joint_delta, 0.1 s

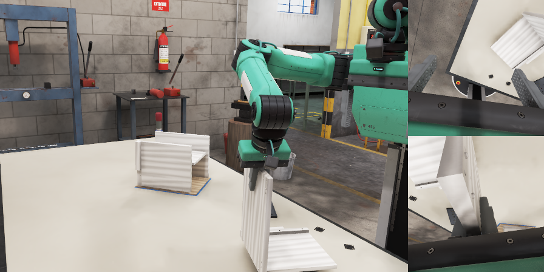R joints 99 12 -113 67 -76 96 -5, 666 -116 232, -21 -31 -93, 83 -56 0, 12. L joints 89 26 -64 86 87 -115 59, 635 136 417, 0 0 -100, 0 -100 0, 110. Torso joints 670. Base. Camera 1346 415 559, -67 -71 -24, -73 68 2

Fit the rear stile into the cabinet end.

R527504513503514528496488 B500500500
